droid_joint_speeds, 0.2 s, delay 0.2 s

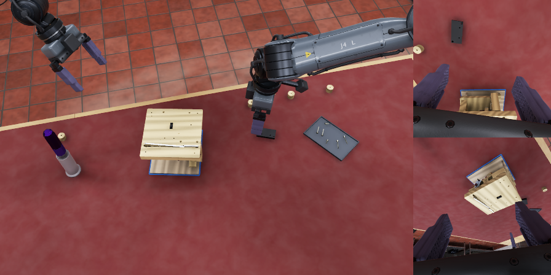R joints 57 63 -85 106 -51 4 36, 401 -221 311, 0 52 -86, -100 0 0, 94. L joints 44 53 -94 117 -57 -42 65, 253 212 199, 2 -4 -100, 97 23 1, 94. Torso joints 674. Base. Camera 874 406 1078, -47 -28 -84, -46 89 -4

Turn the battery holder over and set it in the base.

[-0.01, -0.01, 0.00, -0.01, 0.01, 0.00, -0.01, 0.00, 0.06, 0.07, -0.20, -0.01, 0.02, 0.25, 0.05, 0.00, 0.006, 0.000, 0.000, 0.00]
